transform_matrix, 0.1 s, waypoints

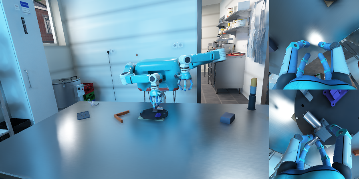R 467 52 54, -1 0 -100, -6 -100 0, 10, tips 0 -12 122, 47 0 122, 0 11 123, -22 0 123. L 418 268 169, 0 -1 -100, 0 -100 1, 36, tips 0 25 123, 25 0 123, 0 -25 123, -25 0 123. Base. Camera 1599 291 483, -91 -32 -24, -31 95 -9
right matrix: 0.998 -0.061 -0.007 0.467 -0.061 -0.998 -0.004 0.052 -0.007 0.004 -1.000 0.054; gripper: 0.010; thumb: 0.000 -0.012 0.122; index: 0.047 0.000 0.122; middle: 0.000 0.011 0.123; ring: -0.022 0.000 0.123
left matrix: 1.000 -0.005 -0.002 0.418 -0.005 -1.000 -0.005 0.268 -0.001 0.005 -1.000 0.169; gripper: 0.036; thumb: 0.000 0.025 0.123; index: 0.025 0.000 0.123; middle: 0.000 -0.025 0.123; ring: -0.025 0.000 0.123
base: 0.000 0.000 0.000

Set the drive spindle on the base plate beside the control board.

right matrix: 0.999 -0.050 -0.003 0.467 -0.050 -0.999 -0.003 0.052 -0.002 0.003 -1.000 0.053; gripper: 0.000; thumb: 0.000 0.013 0.103; index: -0.003 0.004 0.098; middle: 0.000 -0.030 0.080; ring: 0.019 0.004 0.091
left matrix: 1.000 -0.005 -0.001 0.419 -0.005 -1.000 -0.005 0.267 -0.001 0.005 -1.000 0.169; index: 0.024 0.000 0.123
base: -0.001 0.000 0.000
